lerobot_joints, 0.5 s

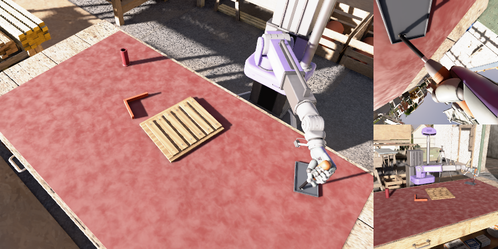R joints -40 98 168 -2 -25 -104, 728 529 155, 100 7 -7, -9 92 -38, 0, tips 36 65 102, 19 31 73, 6 29 74, -8 26 68, -20 27 67. Torso joints 400. Base. Camera 1391 502 1092, -48 -41 -77, -64 77 0
{"j1.pos": -40.3, "j2.pos": 97.8, "j3.pos": 168.1, "j4.pos": -1.5, "j5.pos": -24.6, "j6.pos": -103.9, "grip.pos": 0, "thumb_x.pos": 36.2, "thumb_y.pos": 65.3, "thumb_z.pos": 101.7, "index_x.pos": 19.0, "index_y.pos": 31.4, "index_z.pos": 73.4, "middle_x.pos": 5.7, "middle_y.pos": 28.8, "middle_z.pos": 73.9, "ring_x.pos": -8.4, "ring_y.pos": 25.9, "ring_z.pos": 68.2, "little_x.pos": -20.1, "little_y.pos": 27.5, "little_z.pos": 67.4, "t1.pos": 400.0, "forward.pos": 0.0, "left.pos": 0.0, "turn_left.pos": 0.0}

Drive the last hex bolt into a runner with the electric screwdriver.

{"j1.pos": -40.8, "j2.pos": 97.8, "j3.pos": 169.4, "j4.pos": -3.5, "j5.pos": -24.4, "j6.pos": -102.0, "grip.pos": 0, "thumb_x.pos": 34.7, "thumb_y.pos": 68.1, "thumb_z.pos": 100.1, "index_x.pos": 19.1, "index_y.pos": 30.5, "index_z.pos": 66.5, "middle_x.pos": 4.7, "middle_y.pos": 28.8, "middle_z.pos": 71.9, "ring_x.pos": -8.3, "ring_y.pos": 26.7, "ring_z.pos": 57.3, "little_x.pos": -17.7, "little_y.pos": 28.4, "little_z.pos": 52.9, "t1.pos": 400.0, "forward.pos": 0.1, "left.pos": 0.1, "turn_left.pos": 0.0}
